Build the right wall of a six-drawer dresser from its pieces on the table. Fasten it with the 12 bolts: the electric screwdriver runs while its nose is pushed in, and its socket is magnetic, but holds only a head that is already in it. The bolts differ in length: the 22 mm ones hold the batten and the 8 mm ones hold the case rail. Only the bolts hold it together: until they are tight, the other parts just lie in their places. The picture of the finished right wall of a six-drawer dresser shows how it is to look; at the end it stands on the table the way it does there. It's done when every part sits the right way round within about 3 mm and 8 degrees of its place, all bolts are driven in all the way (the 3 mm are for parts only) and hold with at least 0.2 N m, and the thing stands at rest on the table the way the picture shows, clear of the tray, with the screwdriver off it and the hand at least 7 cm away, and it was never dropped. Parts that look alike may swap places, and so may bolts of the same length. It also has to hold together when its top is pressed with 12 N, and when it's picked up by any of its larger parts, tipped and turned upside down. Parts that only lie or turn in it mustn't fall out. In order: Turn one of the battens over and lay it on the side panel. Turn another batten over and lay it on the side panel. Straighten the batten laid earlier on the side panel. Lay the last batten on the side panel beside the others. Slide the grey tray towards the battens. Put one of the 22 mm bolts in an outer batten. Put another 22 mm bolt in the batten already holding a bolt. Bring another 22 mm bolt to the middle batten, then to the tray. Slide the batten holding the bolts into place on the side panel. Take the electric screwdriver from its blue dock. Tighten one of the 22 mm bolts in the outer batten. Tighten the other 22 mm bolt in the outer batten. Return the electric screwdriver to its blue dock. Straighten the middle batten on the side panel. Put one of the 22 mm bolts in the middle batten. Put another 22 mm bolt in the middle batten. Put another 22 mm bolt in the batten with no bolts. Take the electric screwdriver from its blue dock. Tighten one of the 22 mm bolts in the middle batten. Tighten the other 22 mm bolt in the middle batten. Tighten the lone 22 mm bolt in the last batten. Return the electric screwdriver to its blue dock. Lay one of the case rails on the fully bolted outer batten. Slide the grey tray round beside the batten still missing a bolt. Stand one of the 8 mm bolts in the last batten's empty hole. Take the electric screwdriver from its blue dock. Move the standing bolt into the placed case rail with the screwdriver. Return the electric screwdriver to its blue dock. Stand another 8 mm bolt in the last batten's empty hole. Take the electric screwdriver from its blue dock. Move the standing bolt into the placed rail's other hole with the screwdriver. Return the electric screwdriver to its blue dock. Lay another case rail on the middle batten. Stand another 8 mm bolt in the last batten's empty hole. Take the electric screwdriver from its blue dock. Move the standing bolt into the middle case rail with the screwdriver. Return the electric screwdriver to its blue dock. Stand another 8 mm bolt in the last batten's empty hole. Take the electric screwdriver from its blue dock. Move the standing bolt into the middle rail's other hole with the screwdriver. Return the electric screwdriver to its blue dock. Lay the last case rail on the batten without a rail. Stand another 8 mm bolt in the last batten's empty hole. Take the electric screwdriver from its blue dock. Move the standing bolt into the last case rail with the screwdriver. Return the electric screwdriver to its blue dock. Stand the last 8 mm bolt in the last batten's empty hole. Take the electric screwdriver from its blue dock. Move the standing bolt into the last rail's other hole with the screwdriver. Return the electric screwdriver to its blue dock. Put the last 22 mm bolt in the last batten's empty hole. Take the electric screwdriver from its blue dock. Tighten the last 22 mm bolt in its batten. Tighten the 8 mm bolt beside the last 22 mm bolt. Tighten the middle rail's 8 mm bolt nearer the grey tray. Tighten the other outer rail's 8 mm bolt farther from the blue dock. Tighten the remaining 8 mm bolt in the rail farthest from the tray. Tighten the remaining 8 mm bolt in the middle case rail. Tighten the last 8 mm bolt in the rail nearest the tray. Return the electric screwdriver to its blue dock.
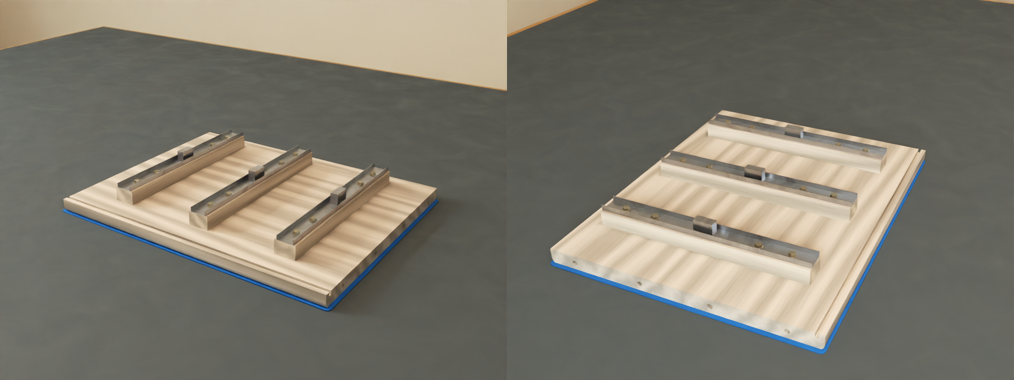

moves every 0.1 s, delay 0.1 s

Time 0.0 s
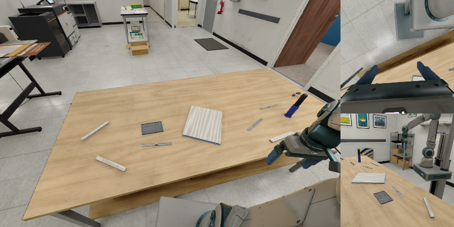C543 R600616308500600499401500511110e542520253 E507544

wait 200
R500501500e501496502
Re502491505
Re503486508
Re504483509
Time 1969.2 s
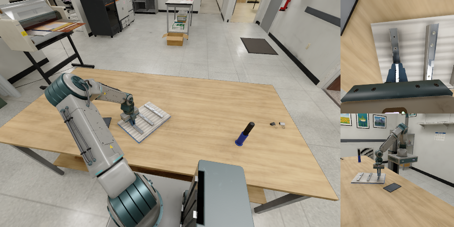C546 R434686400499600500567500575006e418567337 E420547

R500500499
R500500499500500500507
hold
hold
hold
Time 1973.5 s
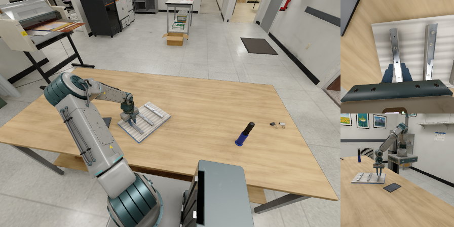C546 R434684399499600500567501574022e419565335 E420547

R499477500
R500479500
R500485500
R500490500
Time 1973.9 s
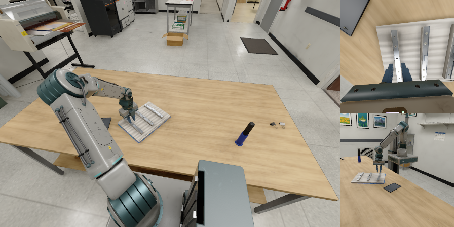C546 R434675399499600500567501574022e419561332 E420547

hold
hold
hold
hold
hold
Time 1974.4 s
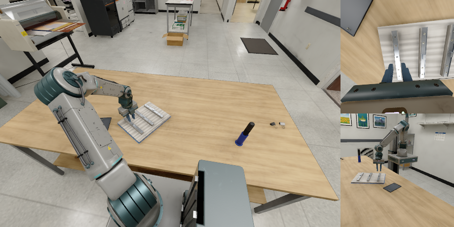C546 R434673399499600500567501574022e419560332 E420547

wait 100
R497500499499498500500
R491500498499496500500
R482501497498493500500
R472502495497489500500
R463503493495484500500
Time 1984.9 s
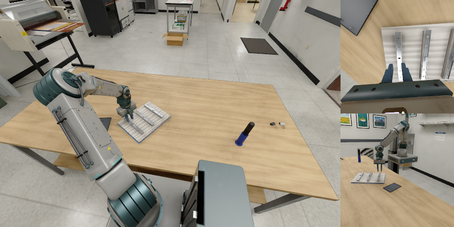C546 R430673399499600499563502578022e418561331 E420547

R455502491495481500500
R450502490494480501500
R449503489494479502500
R449504490494479502500
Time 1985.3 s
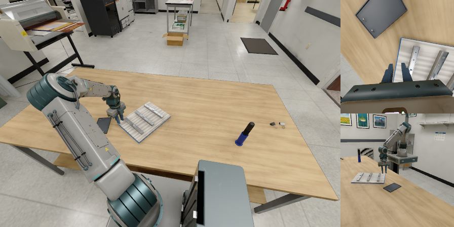C546 R410674395500600490539509592022e412565329 E420547

R449503491494480503500
R451504491494481503500
R455506491495482503500
R463511492496485503500
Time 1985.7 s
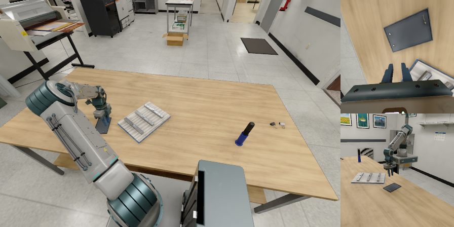C546 R391676391500598482511518598022e407572329 E420547

R473517495497489502500
R484521498498494501500
R494524499499497501500
R499521499
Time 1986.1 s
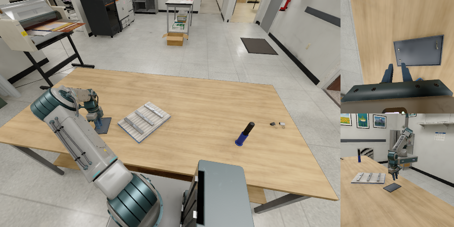C546 R381683389501598478497522598022e405580332 E420547

R501515500
R501508500
hold
hold
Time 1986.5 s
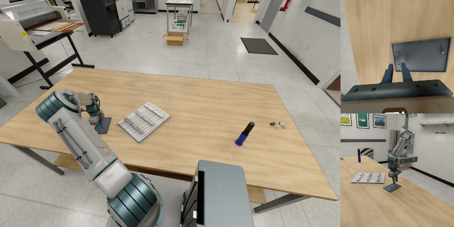C546 R381689389501598478497522598022e404582333 E420547

hold
hold
R500500500
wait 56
R500500500500500500487
R500501500500501500500
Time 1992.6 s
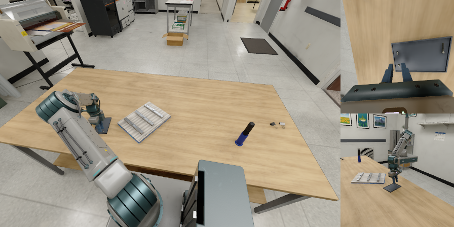C546 R381689389501598478497522598020e404582333 E420547

R500503501500502500500
R500504501500502500500
R500505501500503500500
R500505501500503500500
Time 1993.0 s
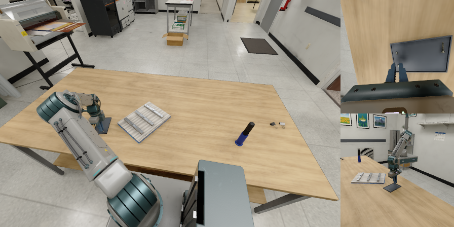C546 R381690389500598478500522598008e404583333 E420547

R500505501500503500500
R500504501
R499503500
R500503499
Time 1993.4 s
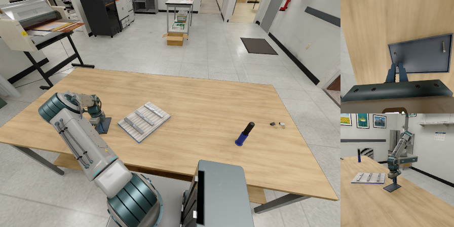C546 R381692390500598478502522598008e404584334 E420547

R500504499
R500504499
R500503499
R500502499
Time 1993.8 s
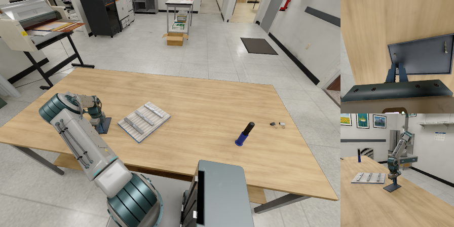C546 R381693389499598478502522598008e404585334 E420547

R500502499
R500502500
R500500500
hold
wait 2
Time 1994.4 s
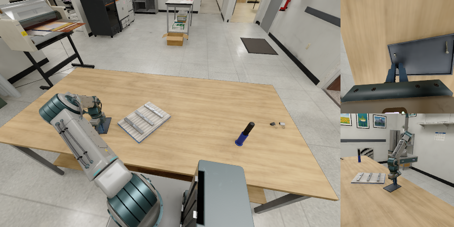C546 R381694389499598478502522598008e404585334 E420547

hold
hold
hold
hold
hold
hold
R500500500500500500492
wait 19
R500500501
R500499502
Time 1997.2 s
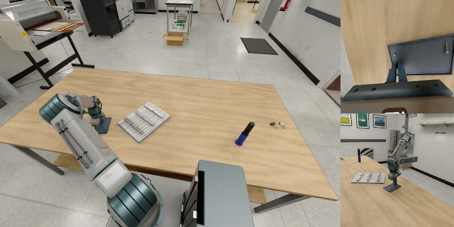C546 R381694389499598478502522598005e404585334 E420547

R500499503
R500499504
R500500504
R500500503
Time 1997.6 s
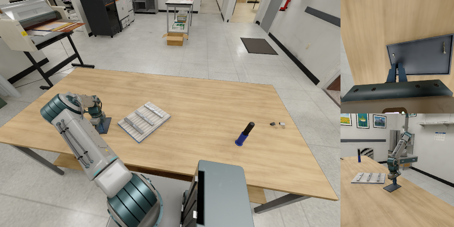C546 R381693391500598478502522598005e404586334 E420547

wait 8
R500500500500500500514
R500500500500500500504
hold
hold
hold
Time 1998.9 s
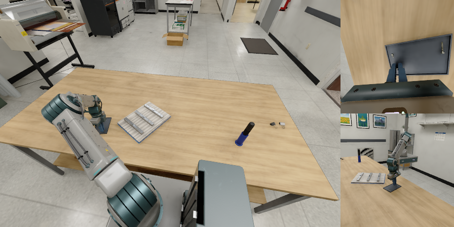C546 R381693391500598478502522598009e404586335 E420547

hold
hold
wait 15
R500498500
R500497500501500499500
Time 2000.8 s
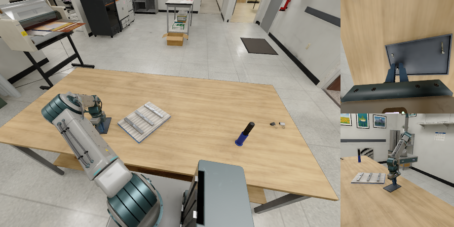C546 R381693391500598478502522598009e404586335 E420547

R499494500504500497500
R499493500507499495513
R498492500510499493500
R499493500512499492500
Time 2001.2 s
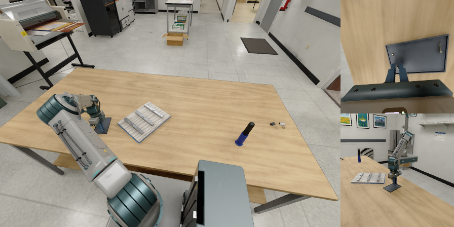C546 R380692391503599483503517599011e402584332 E420547

R499495500511499492500
R500496500508499493500
R500498500505500496500
hold
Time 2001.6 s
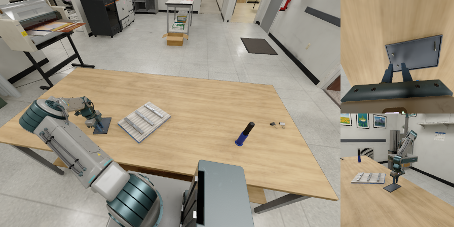C546 R380689391514599498502502600022e396583322 E420547

hold
hold
hold
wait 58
R500501500500500500487
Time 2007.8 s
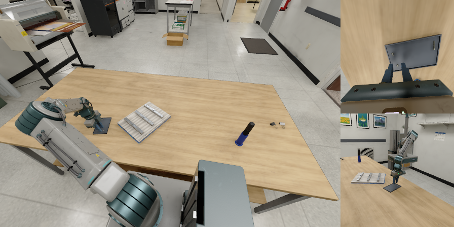C546 R380689391515599499503500600022e396583322 E420547

R500502500500498500500
R500504500500497500500
R500504500500497500500
R501504500500497500500
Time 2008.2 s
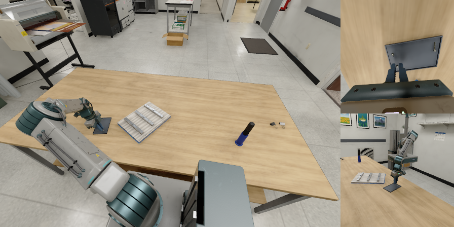C546 R380690391515599500500500600009e396583322 E420547

R500504500500497500500
R500505499500498500500
R500505499
R500504500
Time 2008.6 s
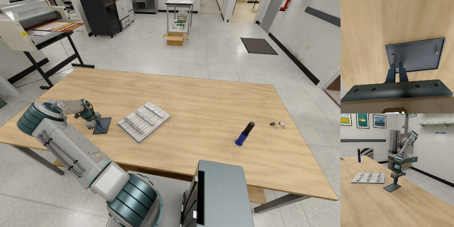C546 R380692391515599500497500600009e396584322 E420547

R500504500
R500504500
R500504500
hold
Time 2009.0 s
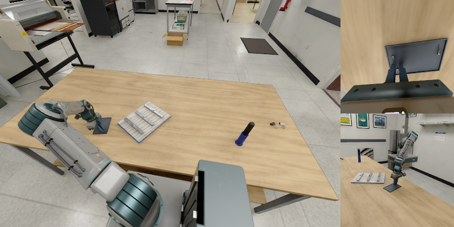C546 R380694391515599500497500600009e395585323 E420547

R500502500
R500500500
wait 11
R500500500500500500491
hold
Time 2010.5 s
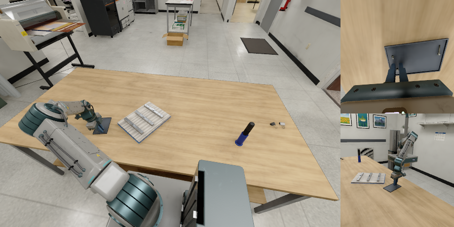C546 R380694391515599500497500600007e395585323 E420547

hold
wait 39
R500499500
R500497500
R500492500
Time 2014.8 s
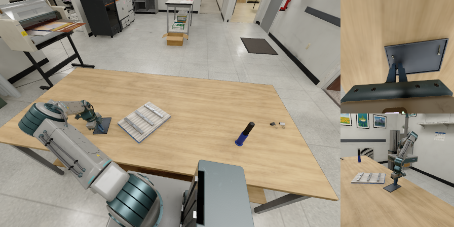C546 R380694391515599500497500600006e395585323 E420547

R501487499
R501483499502501502500
R501483500506505504500
R500485501511510507500
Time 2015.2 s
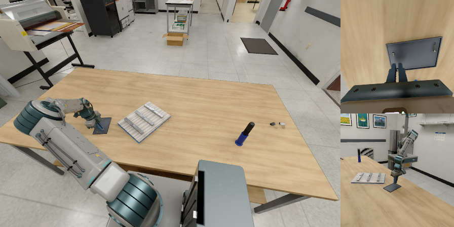C546 R380688391512599503499497600006e396579320 E420547

R500489502517515512500
R501492503521519515500
R503495503522521517500
R503496503521522518500
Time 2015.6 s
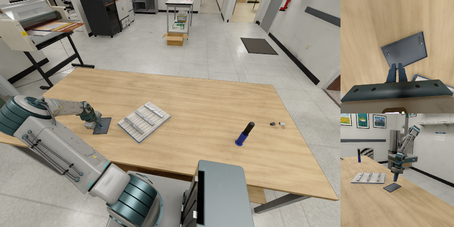C546 R381685392499597524522477595006e397571314 E420547

R504496503520523520500
R507496503519525520500e542473531
R509495503517526520500e548480541
R508493503516526521500
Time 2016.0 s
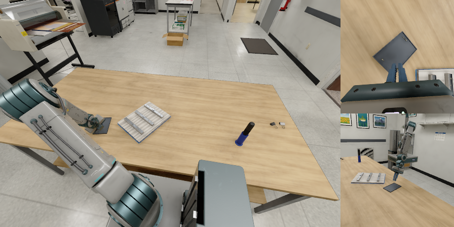C546 R383683393487583555564465569006e412558322 E420547

R508493503515526521500
R509495503514527520500
R511496503512529519500
R514496504511530518500
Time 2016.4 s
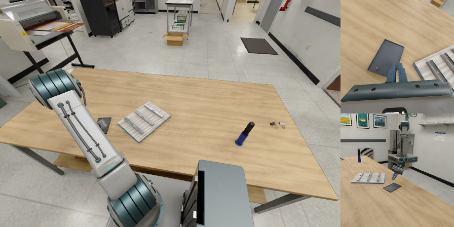C546 R386681394489568572589475537006e418559329 E420547

R518496504510531516500
R520496504509533513500
R522494503509534509500
R526494503509535505500
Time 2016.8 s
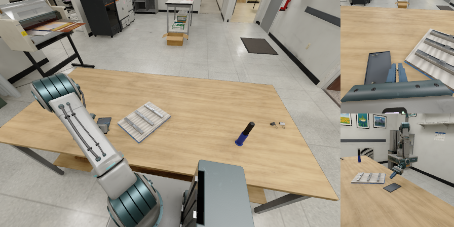C546 R394679395510558581599494492006e415563330 E420547

R533492505510535501500
R538493507510532499500e488516501
R538495508509527497500
R534499507507520496500
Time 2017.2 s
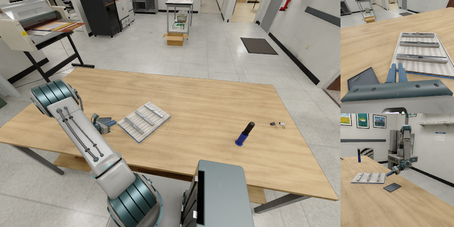C546 R409677398549546574583500444006e410570331 E420547

R527506506504513497500
R518511503502506498500
R508512501501502499500
R502509500
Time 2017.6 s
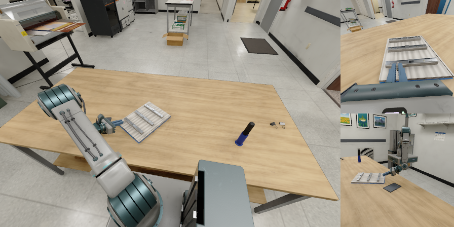C546 R417680400560541569576500434006e409576334 E420547

R500505500
hold
hold
hold
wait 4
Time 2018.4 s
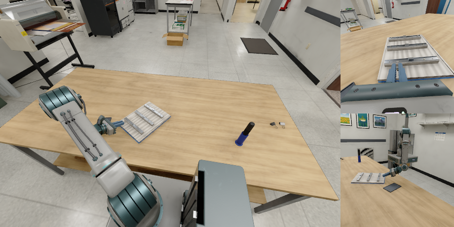C546 R417681400559541569576500435006e408577334 E420547

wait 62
R501500501
R502500503
R504501504
R504501504
R504500504
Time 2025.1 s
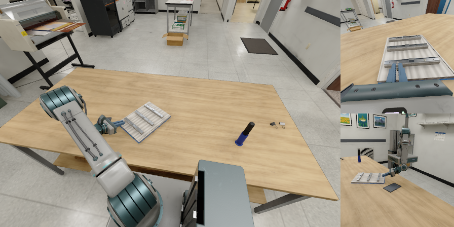C546 R418682401560541569576500435006e409577335 E420547

R504500504
R504500504
R504500504
R503500504
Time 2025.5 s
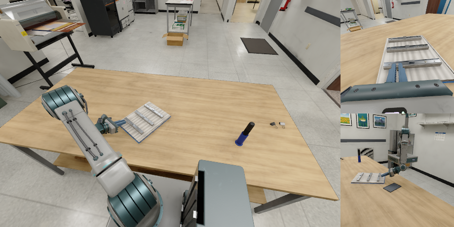C546 R419682402560541569576500435006e409577335 E420547

R503500505
R504500505
R505500504
R504499504
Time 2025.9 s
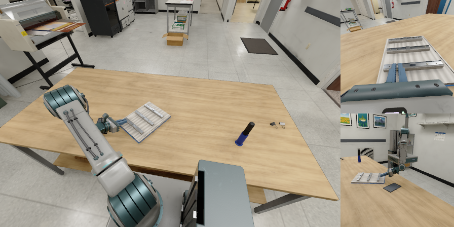C546 R421682405560541569576500435006e410577336 E420547

R504499504
R504500504
R504501504
R503500504
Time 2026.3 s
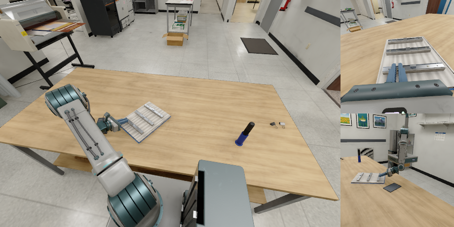C546 R422682406560541569576500435006e411577337 E420547

R504500505
R504500505
R504500505
R503500503
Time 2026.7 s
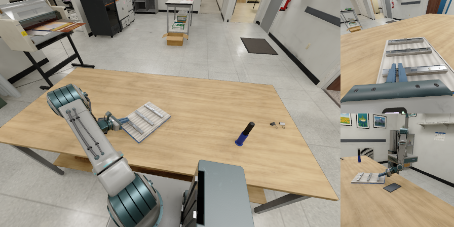C546 R424682408559541569576500435006e412577338 E420547

R502502501
R501503500
R500503500
R500503500
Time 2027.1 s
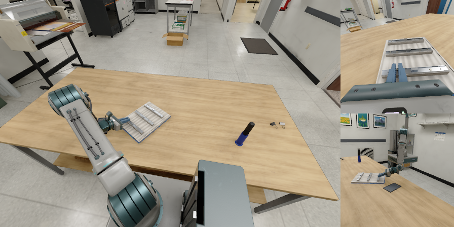C546 R425683409559541569576500435006e412578338 E420547

hold
R500502500
R500502500
R500502500
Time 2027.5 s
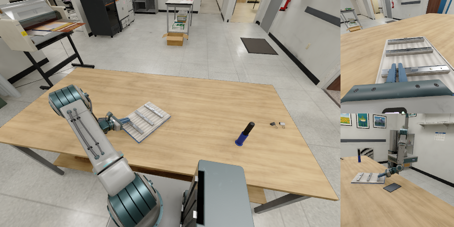C546 R425684409560541569576500435006e412579339 E420547

R500502500
hold
R500501499
R500502500
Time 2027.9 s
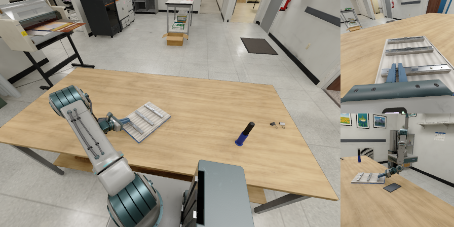C546 R425684409559541569576500435006e412580339 E420547

R500502500
R500502500
hold
R500501500
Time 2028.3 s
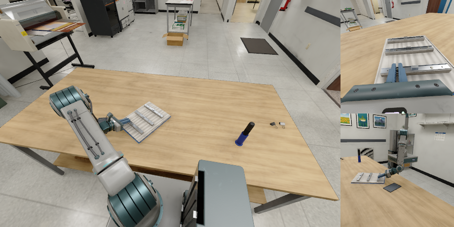C546 R425685409559541569576500435006e411580339 E420547

hold
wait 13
R500500500500500500514
R500500500500500500508
hold
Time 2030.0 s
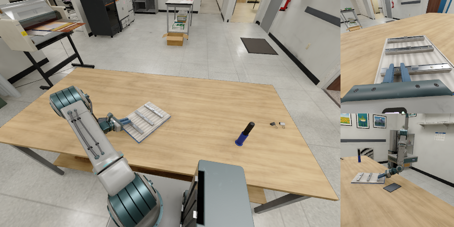C546 R425685409559541569576500435014e411580339 E420547

hold
hold
hold
hold
hold
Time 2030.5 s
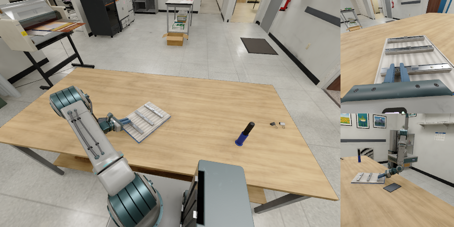C546 R425685409559541569576500435014e411580339 E420547

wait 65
R500499499
R499497498
R497492497
R496487496
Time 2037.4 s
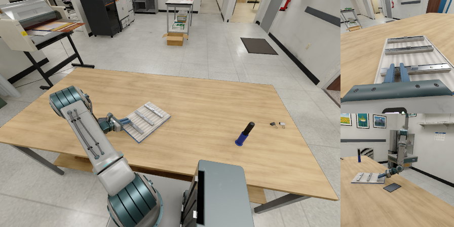C546 R424685408559541569576500435014e411580339 E420547

R497484496499499502500
R500483497497496504500
R505482499494491508500
R513484498490485513500
